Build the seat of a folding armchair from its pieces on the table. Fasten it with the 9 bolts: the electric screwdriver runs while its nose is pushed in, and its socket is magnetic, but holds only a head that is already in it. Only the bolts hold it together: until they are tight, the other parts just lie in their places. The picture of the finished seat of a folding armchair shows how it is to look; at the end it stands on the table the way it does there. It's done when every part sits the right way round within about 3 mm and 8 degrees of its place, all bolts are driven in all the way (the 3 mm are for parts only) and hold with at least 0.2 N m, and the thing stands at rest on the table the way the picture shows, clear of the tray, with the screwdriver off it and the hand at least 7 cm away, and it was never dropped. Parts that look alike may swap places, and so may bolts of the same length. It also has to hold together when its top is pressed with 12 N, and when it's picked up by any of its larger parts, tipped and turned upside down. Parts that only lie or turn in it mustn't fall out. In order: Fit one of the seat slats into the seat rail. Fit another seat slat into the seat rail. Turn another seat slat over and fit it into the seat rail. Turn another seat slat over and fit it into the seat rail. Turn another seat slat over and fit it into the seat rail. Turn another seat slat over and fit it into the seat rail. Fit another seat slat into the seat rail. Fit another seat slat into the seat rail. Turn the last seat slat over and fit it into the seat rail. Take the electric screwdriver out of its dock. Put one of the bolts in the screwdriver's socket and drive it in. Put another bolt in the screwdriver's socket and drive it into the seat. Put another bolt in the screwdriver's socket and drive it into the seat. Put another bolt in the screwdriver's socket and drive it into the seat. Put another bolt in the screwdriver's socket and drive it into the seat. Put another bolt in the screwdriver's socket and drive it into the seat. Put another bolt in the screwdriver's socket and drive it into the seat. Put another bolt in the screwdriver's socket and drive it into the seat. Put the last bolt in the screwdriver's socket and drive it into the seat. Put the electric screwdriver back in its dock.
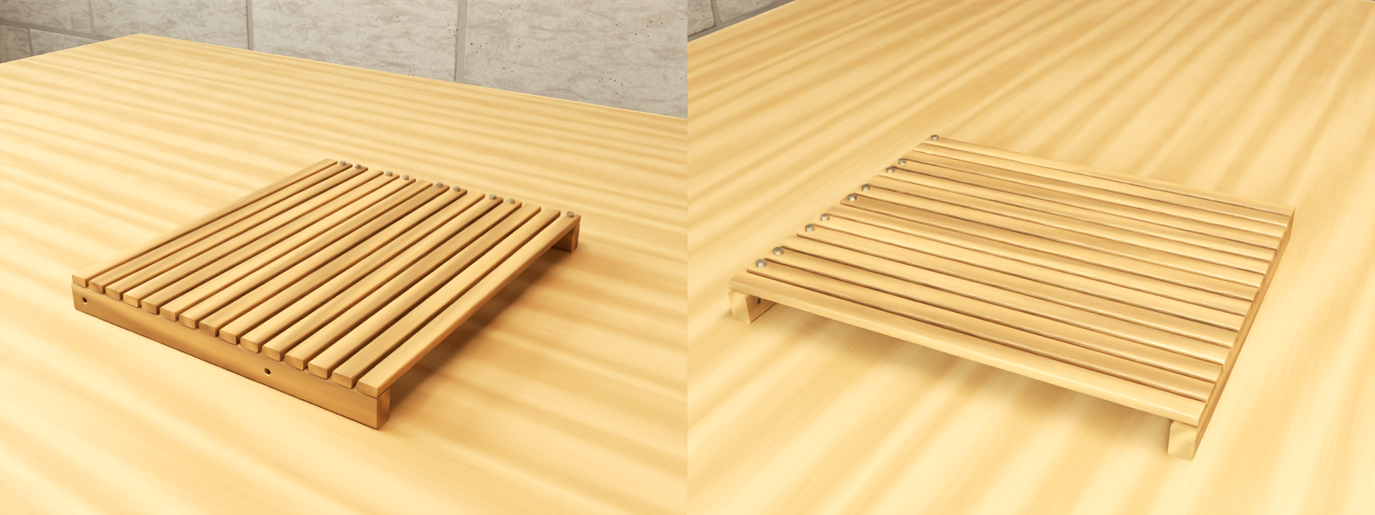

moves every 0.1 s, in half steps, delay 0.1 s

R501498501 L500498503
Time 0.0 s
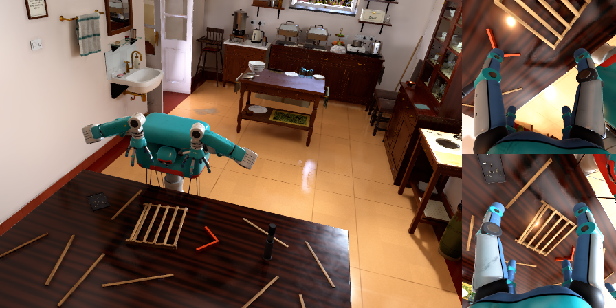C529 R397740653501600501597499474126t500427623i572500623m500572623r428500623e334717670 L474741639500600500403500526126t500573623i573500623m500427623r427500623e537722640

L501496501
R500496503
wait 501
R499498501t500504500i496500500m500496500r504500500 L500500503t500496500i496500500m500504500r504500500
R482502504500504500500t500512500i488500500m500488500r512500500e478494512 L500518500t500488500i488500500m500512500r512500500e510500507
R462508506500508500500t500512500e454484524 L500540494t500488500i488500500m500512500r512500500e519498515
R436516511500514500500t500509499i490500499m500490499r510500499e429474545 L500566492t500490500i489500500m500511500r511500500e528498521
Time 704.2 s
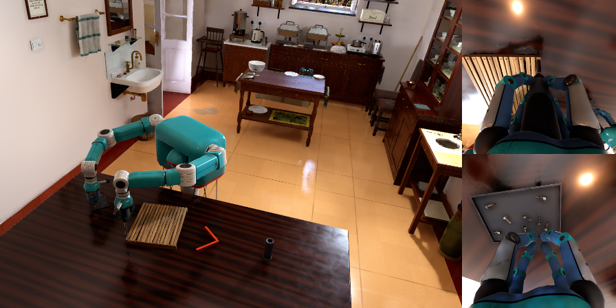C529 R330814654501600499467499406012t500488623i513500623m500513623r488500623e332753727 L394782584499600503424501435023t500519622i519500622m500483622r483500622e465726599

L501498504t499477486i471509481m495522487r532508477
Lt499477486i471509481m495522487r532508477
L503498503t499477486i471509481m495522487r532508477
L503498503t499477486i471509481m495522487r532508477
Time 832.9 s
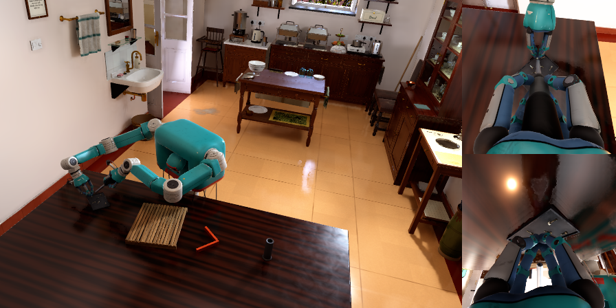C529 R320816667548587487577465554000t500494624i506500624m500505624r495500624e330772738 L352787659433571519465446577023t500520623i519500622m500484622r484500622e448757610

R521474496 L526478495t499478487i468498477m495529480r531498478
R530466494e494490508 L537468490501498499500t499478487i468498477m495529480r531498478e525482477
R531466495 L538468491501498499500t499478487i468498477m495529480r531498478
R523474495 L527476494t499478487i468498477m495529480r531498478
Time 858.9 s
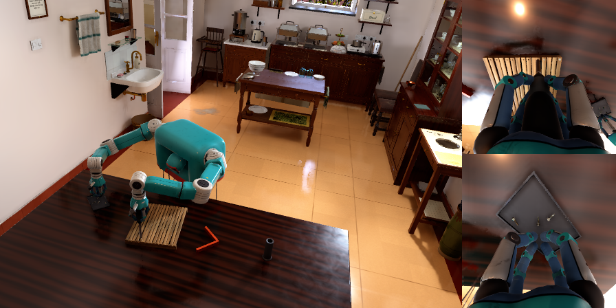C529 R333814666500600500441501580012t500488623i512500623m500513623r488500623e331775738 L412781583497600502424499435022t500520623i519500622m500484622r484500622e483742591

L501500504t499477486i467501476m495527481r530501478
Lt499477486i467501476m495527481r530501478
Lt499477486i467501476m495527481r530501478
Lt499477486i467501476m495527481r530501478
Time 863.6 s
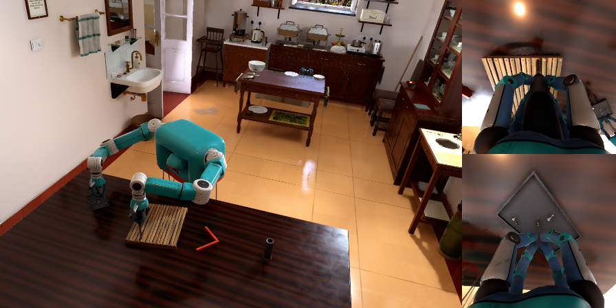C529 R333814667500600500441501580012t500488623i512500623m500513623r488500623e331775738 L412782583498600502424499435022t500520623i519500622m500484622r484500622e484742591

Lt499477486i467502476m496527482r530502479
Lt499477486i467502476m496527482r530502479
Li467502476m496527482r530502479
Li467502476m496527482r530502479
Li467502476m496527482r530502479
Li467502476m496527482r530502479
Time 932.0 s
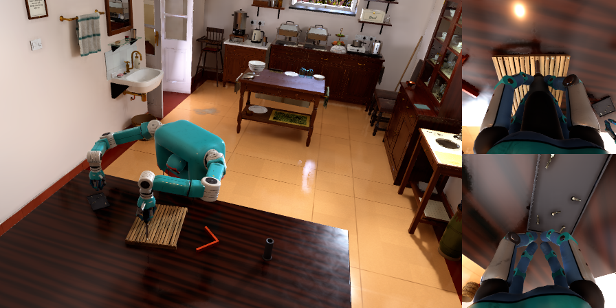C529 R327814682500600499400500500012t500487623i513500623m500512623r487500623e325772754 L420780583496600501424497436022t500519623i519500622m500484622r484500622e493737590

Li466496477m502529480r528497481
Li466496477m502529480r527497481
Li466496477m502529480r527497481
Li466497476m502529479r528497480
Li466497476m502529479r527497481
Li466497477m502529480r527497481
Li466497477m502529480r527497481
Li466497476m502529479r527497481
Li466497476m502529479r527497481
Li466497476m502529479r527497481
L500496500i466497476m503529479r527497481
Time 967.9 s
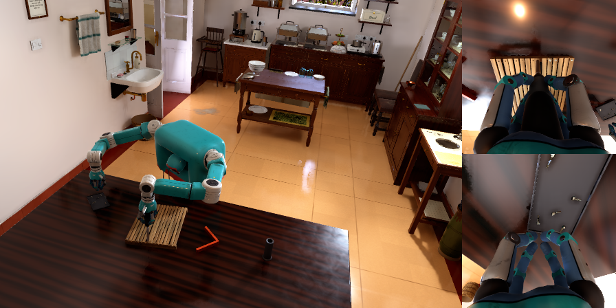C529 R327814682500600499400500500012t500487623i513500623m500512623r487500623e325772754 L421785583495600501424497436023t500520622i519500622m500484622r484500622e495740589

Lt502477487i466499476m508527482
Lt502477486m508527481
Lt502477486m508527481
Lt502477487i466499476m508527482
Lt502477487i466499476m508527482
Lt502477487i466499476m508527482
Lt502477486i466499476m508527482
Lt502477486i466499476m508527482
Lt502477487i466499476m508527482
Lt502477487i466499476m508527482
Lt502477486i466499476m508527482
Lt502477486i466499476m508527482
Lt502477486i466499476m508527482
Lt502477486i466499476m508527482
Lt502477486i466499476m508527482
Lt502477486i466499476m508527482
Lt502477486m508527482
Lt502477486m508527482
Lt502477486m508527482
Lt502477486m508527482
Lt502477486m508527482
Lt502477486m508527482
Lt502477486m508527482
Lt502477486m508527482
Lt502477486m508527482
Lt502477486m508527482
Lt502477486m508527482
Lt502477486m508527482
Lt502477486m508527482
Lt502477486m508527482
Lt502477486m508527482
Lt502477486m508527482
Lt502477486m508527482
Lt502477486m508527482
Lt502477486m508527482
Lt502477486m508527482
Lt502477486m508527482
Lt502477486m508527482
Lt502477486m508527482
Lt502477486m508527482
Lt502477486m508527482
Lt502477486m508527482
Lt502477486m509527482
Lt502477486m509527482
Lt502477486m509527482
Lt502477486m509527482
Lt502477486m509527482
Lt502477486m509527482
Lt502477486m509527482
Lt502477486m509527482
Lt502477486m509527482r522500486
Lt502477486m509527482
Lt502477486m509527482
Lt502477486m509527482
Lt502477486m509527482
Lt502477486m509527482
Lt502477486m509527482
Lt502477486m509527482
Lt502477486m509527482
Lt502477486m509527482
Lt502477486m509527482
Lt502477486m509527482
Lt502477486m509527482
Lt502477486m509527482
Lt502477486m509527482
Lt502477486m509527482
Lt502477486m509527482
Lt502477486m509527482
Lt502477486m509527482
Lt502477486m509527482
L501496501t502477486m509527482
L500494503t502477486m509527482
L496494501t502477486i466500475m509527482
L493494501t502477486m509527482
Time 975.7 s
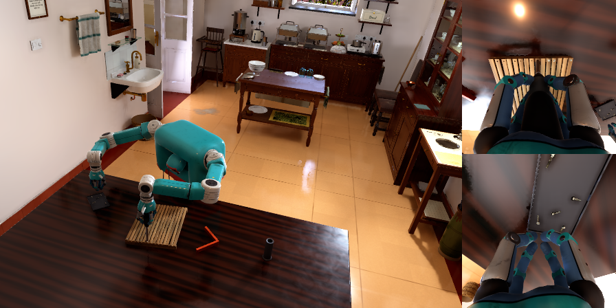C529 R327814682500600499400500500012t500487623i513500623m500512623r487500623e325772754 L420785583496600501424497436023t500520622i519500622m500484622r484500622e494740589

Lt502477486m509527482
Lt502477486m509527482
Lt502477486m509527482
Lt502477486m509527482
Lt502477486m509527482
Lt502477486m509527482
Lt502477486m509527482
Lt502477486m509527482r522501486
Lt502477486m509526482r522501486
Lt502476486m509526482r522501486
Lt502476486m509526482r522501486
Lt502477486m509526482r522501486
Lt502477486m509526482r522501486
Lt502477486m509526482r522501486
Lt502476486m509526482r522501486
Lt502476486m509526482r522501486
Lt502477486m509526482r522501486
Lt502477486m509526482r522501486
Lt502476486m509526482r522501486
Lt502476486m509526483r522501486
Lt502477486m509526483r522501486
Lt502477486m509526482r522501486
Lt502476486m509526482r522501486
Lt502476486m509526483r522501486
Lt502477486m509526483r522501486
Lt502477486m509526483r522501486
Lt502476486m509526483r522501486
Lt502476486m509526483r522501486
Lt502477486m509526483r522501486
Lt502477486m509526483r522501486
Lt502476486m509526483r522501486
Lt502476486m509526483r522501486
Lt502477486m509526483r522501486
Lt502477486m509526483r522501486
Lt502477486m509526483r522501486
Lt502476486m509526483r522501486
Lt502476486m509526483r522501486
Lt502477486m509526483r522501486
L501498501t502477486m509526483r522501486
L501502501t502477486m509526483r522501486
L501506501t502476486m509526483r522501486
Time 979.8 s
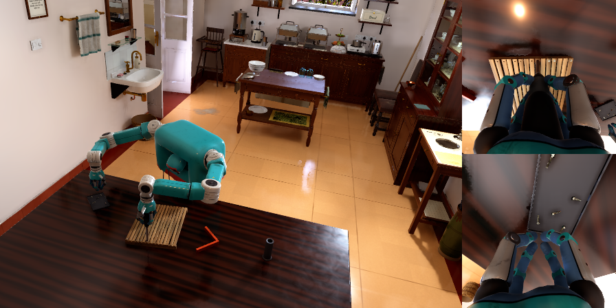C529 R327814682500600499400500500012t500487623i513500623m500512623r487500623e325772754 L420785583495600501424497436023t500520622i519500622m500484622r484500622e494740589

L501508501t502476486m509526483r522501486
Lt502477486m509526483r522501486
L501506501t502477487m509526483r522501486
L499508501t502477486m509526483r522501486
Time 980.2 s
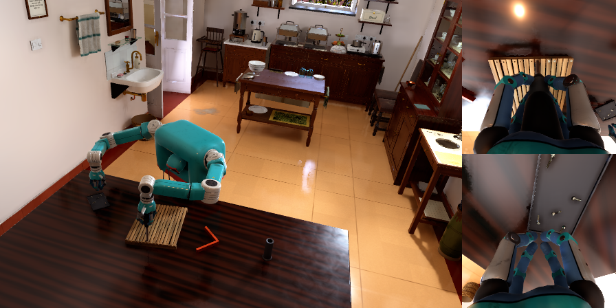C529 R327814682500600499400500500012t500487623i513500623m500512623r487500623e325772754 L420786583495600501424497436023t500520622i519500622m500484622r484500622e494740589

L500508500t502476486m509526483r522501486
L503506500t502477486m509526483r522501486
L504506502t502477486m509526483r522501486
L504508502t502477486m509526483r522501486
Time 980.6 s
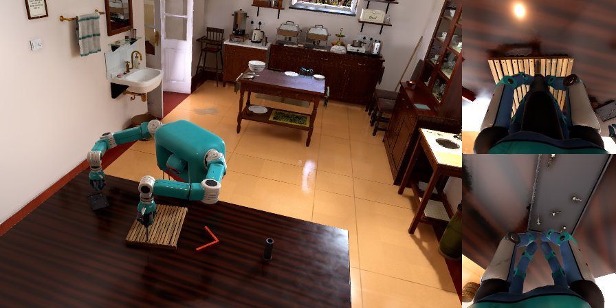C529 R327814682500600499400500500012t500487623i513500623m500512623r487500623e325772754 L420786583496600501424497436023t500520622i519500622m500484622r484500622e494740589

Lt502477487m509526483r522501487
L501508501t502477487m509526483r522501487
L500508503t502477486m509526483r522501486
L499508501t502477486m509526483r522501486
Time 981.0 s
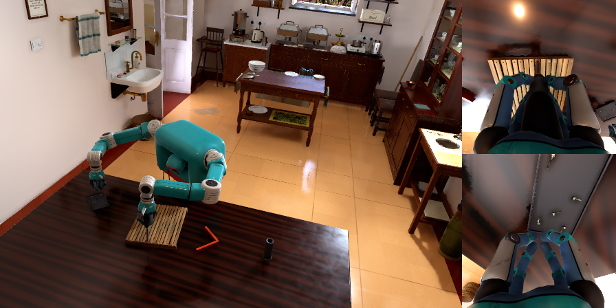C529 R327814682500600499400500500012t500487623i513500623m500512623r487500623e325772754 L420786583495600501424497436023t500520622i519500622m500484622r484500622e494740589

L499508501t502477486m509526483r522501486
L500510500t502477486m509526483r522501486
Lt502477486m509526483r522501486
L503508500t502477487m509526483r522501487
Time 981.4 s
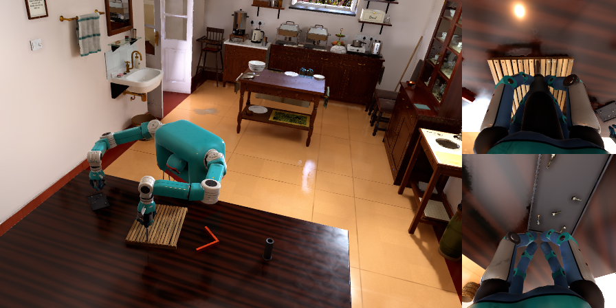C529 R327814682500600499400500500012t500487623i513500623m500512623r487500623e325772754 L420787583496600500424497435023t500520622i519500622m500484622r484500622e494741589

Lt502477487m509526483r522501487
Lt502477487i466501476m509526483r522501487
Lt502477487i466501476m509526483r522501487
Lt502477487i466501476m509526483r522501487
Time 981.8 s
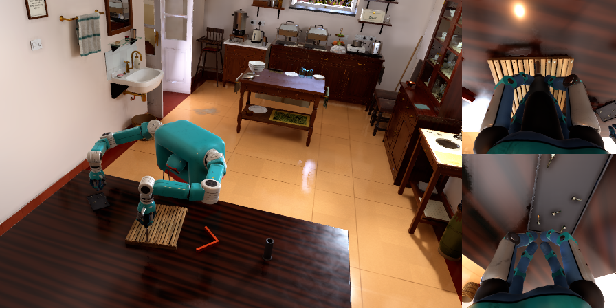C529 R327814682500600499400500500012t500487623i513500623m500512623r487500623e325772754 L420787583495600501424497436023t500520622i519500622m500484622r484500622e494741589

Lt502477487i466501476m509526483r522501487e500522497
Re499494501 Lt502477487i466501476m509526483r522501487
L501508501t502477487i466501476m509526483r522501487
L505508506497500503500t500477486i467500478m500529480r529500479
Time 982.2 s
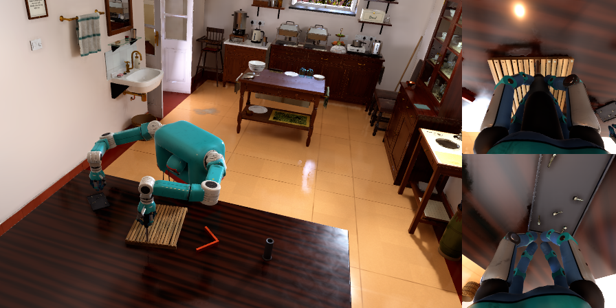C529 R327814682500600499400500500012t500487623i513500623m500512623r487500623e325772754 L420786583496600501424497436023t500520622i519500622m500484622r484500622e494742589

L508512509494500505500
L510510507496500507500
L508512506496500507500
L507512504
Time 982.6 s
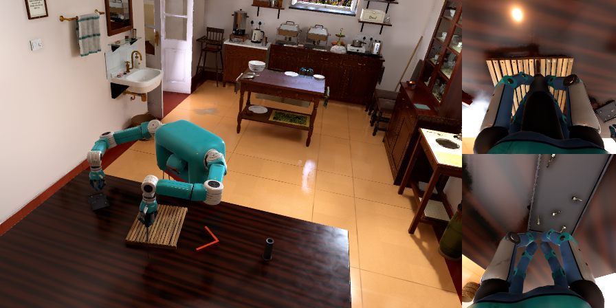C529 R327814682500600499400500500012t500487623i513500623m500512623r487500623e325771754 L421787584491600497424491436022t500520622i519500622m500484621r484500621e497741589

hold
L500512500r528500480
hold
hold
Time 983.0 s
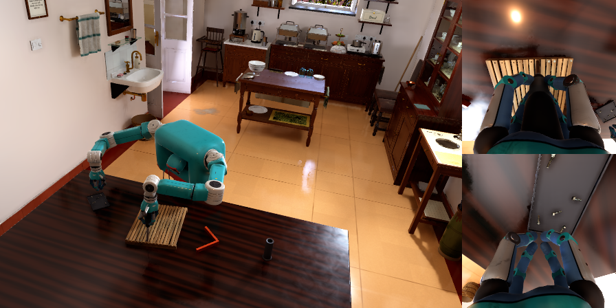C529 R327814682500600499400500500012t500487623i513500623m500512623r487500623e325771754 L422787585490599496424490436022t500520622i519500622m500484621r484500621e499741589

L500514500
hold
hold
hold
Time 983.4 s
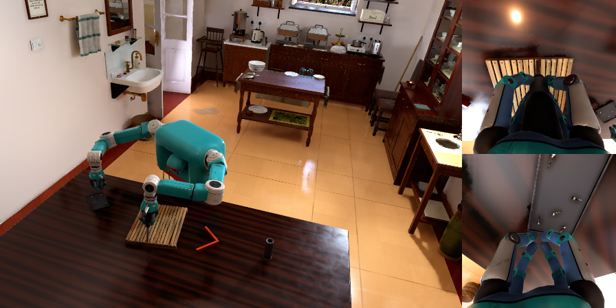C529 R327814682500600499400500500012t500487623i513500623m500512623r487500623e325771754 L421787585490599496424490436022t500520622i519500622m500484621r485500621e498742589

hold
hold
hold
hold
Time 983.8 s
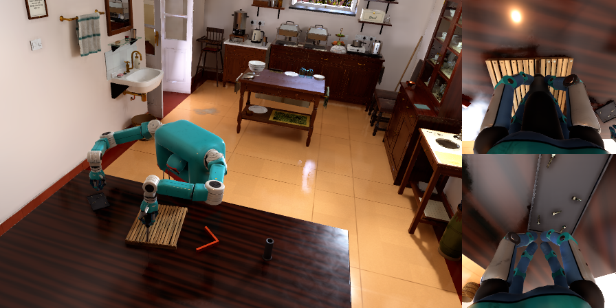C529 R327814682500600499400500500012t500487623i513500623m500512623r487500623e325771754 L421787585490599496424490436022t500520622i519500622m500484621r485500621e498742589

hold
hold
hold
L501514501
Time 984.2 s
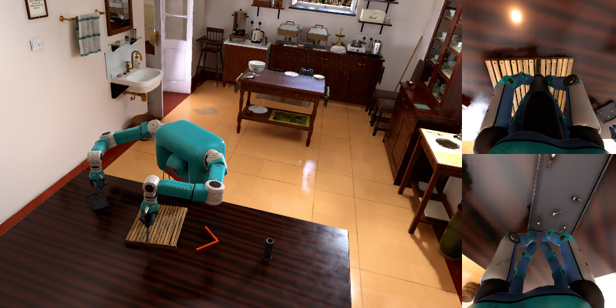C529 R327814682500600499400500500012t500487623i513500623m500512623r487500623e325771754 L421787585490599496424490436022t500520622i519500622m500484621r485500621e498742589

hold
hold
hold
hold
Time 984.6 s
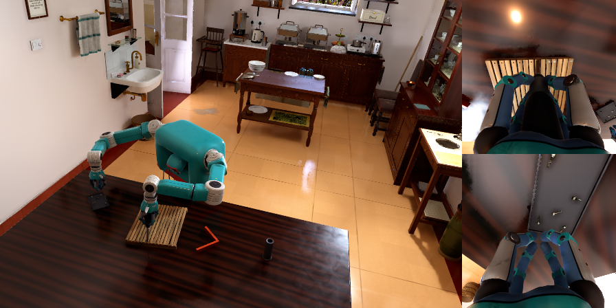C529 R327814682500600499400500500012t500487623i513500623m500512623r487500623e325771754 L421788585490599496424490436022t500520622i519500622m500484621r485500621e498742589

hold
hold
hold
hold
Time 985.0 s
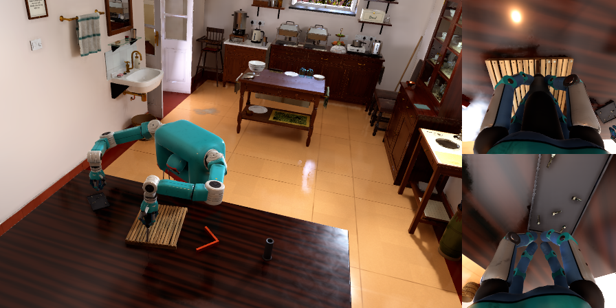C529 R327814682500600499400500500012t500487623i513500623m500512623r487500623e325771754 L421788585490599495424490436022t500520622i519500622m500484621r485500621e498742589

hold
Lm501528480
Lm501528480r528500481
Lm501528480
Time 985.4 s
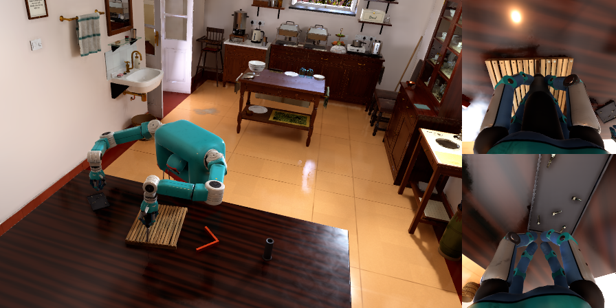C529 R327814682500600499400500500012t500487623i513500623m500512623r487500623e325771754 L421788585490599495424490436022t500520622i519500622m500484621r485500621e499742589

Lm501528480
Lm501528480
Lm501528480
Lm501528480e496550498
Lm501528480
L501514499m501528480
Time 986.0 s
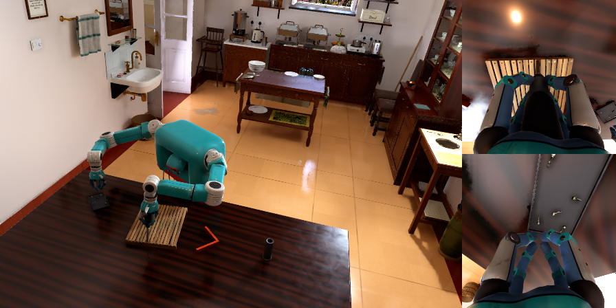C529 R327814682500600499400500500012t500487623i513500623m500512623r487500623e325771754 L421788585490599495424490436022t500520622i519500622m500484621r485500621e498745589

Lt500482490i473501484m501522487r521501487
L500512500t500486493i478501489m501516491r516501492
L501512499t500489495i482501492m501512494r512501495
L501512499499500499500t500491497i485501494m501509496r509501497
L501514499t500492497i487501495m501507497r507501497
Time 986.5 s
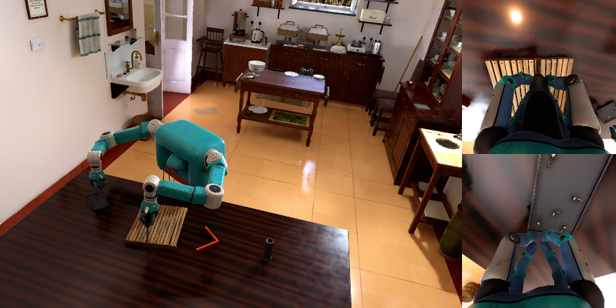C529 R327814682500600499400500500012t500487623i513500623m500512623r487500623e325771754 L421788584490599496424490436023t500520622i520500623m500484622r484500622e498747589

L501514499497500500500t500493498i489501496m501506498r506501498
L502512496t500494498i490501496m501505498r504501498
L502512496496498498500t500495498i491501496m501504498r504501498
L502514496i492501497m501504499r503501499
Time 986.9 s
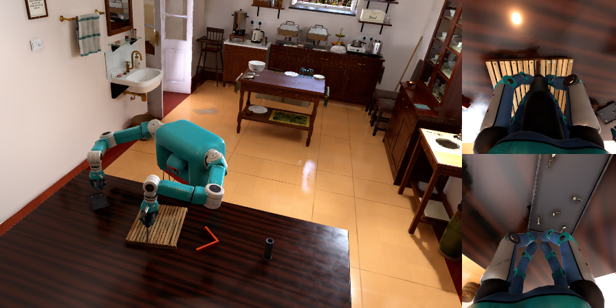C529 R327814682500600499400500500012t500487623i513500623m500512623r487500623e325771754 L421788585490599494424489436025t500521623i520500623m500483622r483500622e498747589

Lm501504499
Lt500496498m501504499
Li493500498m501504499
Lt500496499m501503499r503500499
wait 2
Li494500498
hold
Lt500492497i488500495m500510496r510500496
Lt500484492i477500488m500521489r521500489
Lt500477486i468500478m500530479r530500479
Lt500476486i467500477m500530479r531500479
L502508496r530500479
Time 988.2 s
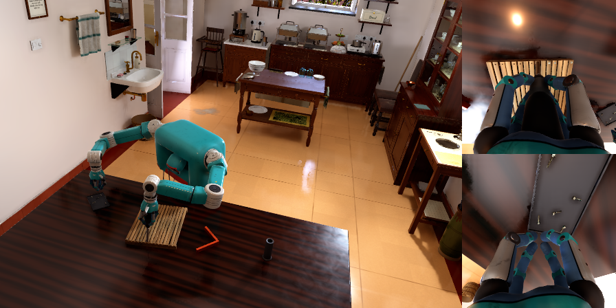C529 R327814682500600499400500500012t500487623i513500623m500512623r487500623e325771754 L421788584491599493424488436023t500520623i519500622m500483622r483500622e498747589

L503500497t500477486
L503494497
hold
L503500497
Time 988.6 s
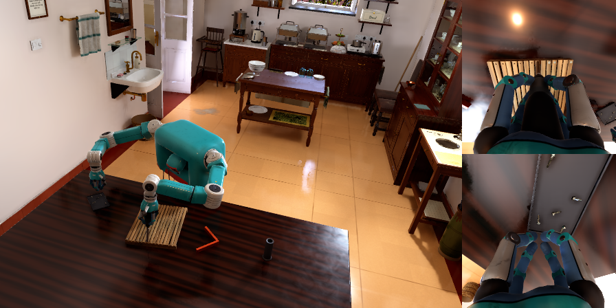C529 R327814682500600499400500500012t500487623i513500623m500512623r487500623e325771754 L422787584491599493424489436023t500520623i519500622m500483621r483500622e498746589

hold
L503500497497500500500
hold
hold
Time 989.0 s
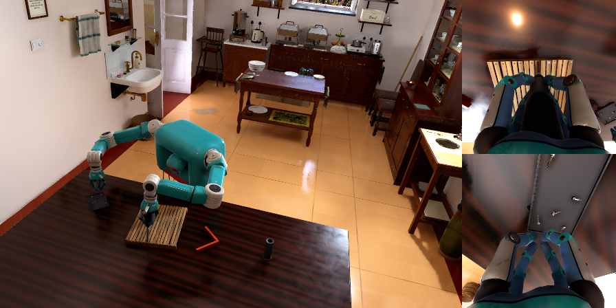C529 R327814682500600499400500500012t500487623i513500623m500512623r487500623e325771754 L422787584491599493424489436023t500520623i519500622m500483621r483500622e498746589

L501502499
hold
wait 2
Lm499529480
Lm499529480
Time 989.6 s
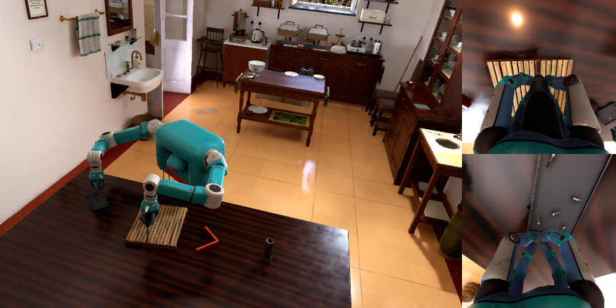C529 R327814682500600499400500500012t500487623i513500623m500512623r487500623e325771754 L422787584491599493424489436023t500520623i519500622m500483621r483500622e498746589

Lm499529480
Lm499529480
Lm499529480
Lm499529480
Lm499529480
Lm499529480
Lm499529480
Lm499529480
Lm499529480
Lm499529480
Lm499529480
Lm499529480
Lm499529480
Lm499529480
Lm499529480
Li467499478m499529480r530499480
Li467499478m498529480r530499480
Li467499478m498529480r530499480
Li467499477m498529480r530499479
Li467499477m498529480r530499479
Li467499477m498529480r530499479
Li467499477m498529480r530499479
Li467499477m498529480r530499479
Li467499477m498529480r530499479
Li467499477m498529480r530499479
Li467499477m498529480r530499479
Li467499477m498529480r530499479
Li467499477m498529480r530499479
Li467499477m498529480r530499479
Li467499477m498529480r530499479
Li467499477m498529480r530499479
Li467499477m498529480r530499479
Li467499477m498529480r530499479
Li467499477m498529480r530499479
Li467499477m498529480r530499479
Li467499477m497529480r530499479
Li467499477m497529480r530499479
Li467499477m497529480r530499479
Li467499477m497529480r530499479
Li467499477m497529480r530499479
Li467499477m497529480r530499479
Li467499477m497529480r530499479
Li467499477m497529480r530499479
Li467499477m497529480r530499479
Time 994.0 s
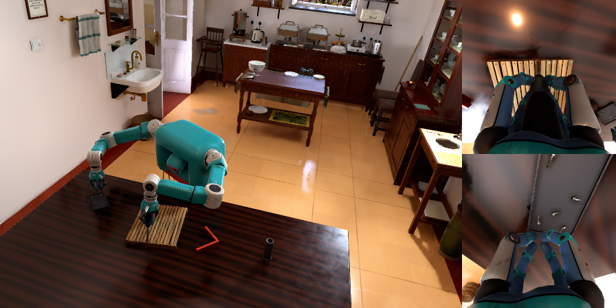C529 R327814682500600499400500500012t500487623i513500623m500512623r487500623e325771754 L422787584491599493424488436023t500520623i519500622m500483621r483500622e498746589

Li468499477m497529480r530499479
Li468499477m497529480r530499479
Lt499477486i468499478m497529480r530499479
Lt499477486i468499478m497529480r530499479
Lt499477486i468499478m497529480r530499479
Lt499477486i468499478m497529480r530499479
Lt499477486i468499478m497529480r530498479
Lt499477486i468498478m497529480r530498479
R507502493 Lt499477486i468498478m497529480r530498479
R517510484 Lt499477486i468498478m497529480r530498479
